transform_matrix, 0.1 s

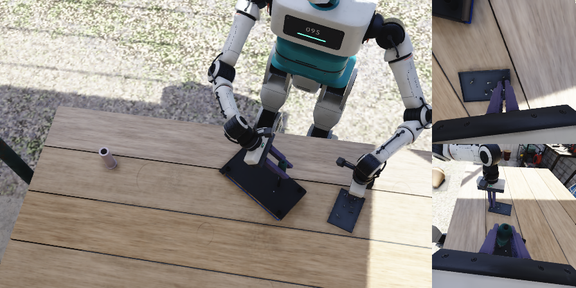R 556 78 213, -1 72 -69, 100 1 0, 31. L 471 321 31, 0 0 -100, -100 -2 0, 7. Base. Camera 1207 166 1661, -40 -22 -89, -41 91 -4
right matrix: -0.011 1.000 -0.010 0.556 0.693 0.014 0.720 0.078 0.720 0.001 -0.694 0.213; gripper: 0.031
left matrix: 0.020 -1.000 0.002 0.471 -1.000 -0.020 0.001 0.321 -0.001 -0.002 -1.000 0.031; gripper: 0.007
base: 0.000 0.000 0.000

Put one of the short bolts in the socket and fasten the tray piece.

right matrix: -0.009 1.000 -0.011 0.556 0.695 0.014 0.719 0.079 0.719 -0.002 -0.695 0.207; gripper: 0.021
left matrix: 0.020 -1.000 0.002 0.471 -1.000 -0.020 0.001 0.321 -0.001 -0.002 -1.000 0.030; gripper: 0.009
